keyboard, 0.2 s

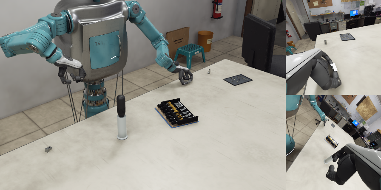R -275 555 1104, 0 100 0, 93 0 36, 6, tips 18 32 106, 18 63 108, 6 43 74. L 273 822 1641, 40 84 -36, -67 0 -74, 13, tips 17 -27 106, 18 -67 107, 6 -44 64. Base. Camera 823, 0 48 88, 100 0 0

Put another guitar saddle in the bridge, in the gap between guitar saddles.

L> a2 i9 j10 x13
